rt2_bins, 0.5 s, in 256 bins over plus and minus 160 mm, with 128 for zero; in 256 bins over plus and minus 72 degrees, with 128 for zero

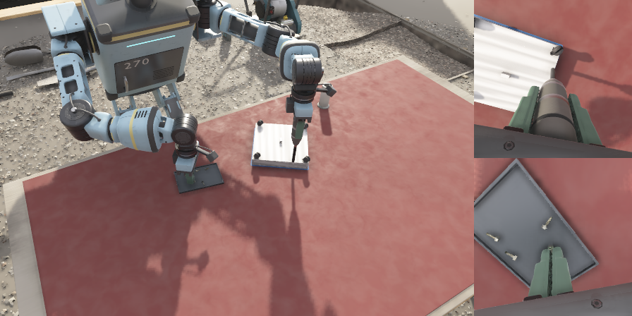R 569 -50 15, 0 0 -100, 80 -59 0, 2. L 668 282 165, 1 1 -100, 88 -48 0, 36. Base. Camera 1362 -310 909, -63 34 -70, 47 88 1

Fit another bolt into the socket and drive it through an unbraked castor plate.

0 128 128 128 128 128 128 255 128 128 137 128 128 128 253 128 128 128
